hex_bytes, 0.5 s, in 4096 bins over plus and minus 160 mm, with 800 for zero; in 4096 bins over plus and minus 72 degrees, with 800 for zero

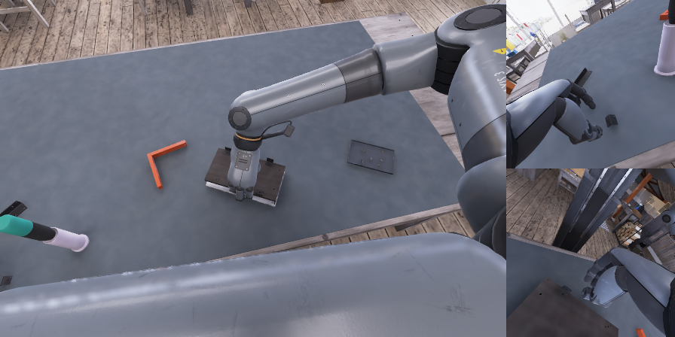R -12 584 240, 0 100 0, -26 0 -97, 10, tips 17 33 123, 25 60 124, 6 60 124, -13 41 66. L -686 646 19, 18 98 2, 29 -3 -96, 21, tips 17 -20 124, 26 -72 125, 6 -44 75, -13 -40 67. Base. Camera 692, 0 89 46, 100 0 0

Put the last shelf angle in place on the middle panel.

800800800800800800E578008008008008008008008008008008008008B28418957B19DB7E5C69800800800800800800800800800800800800800800800
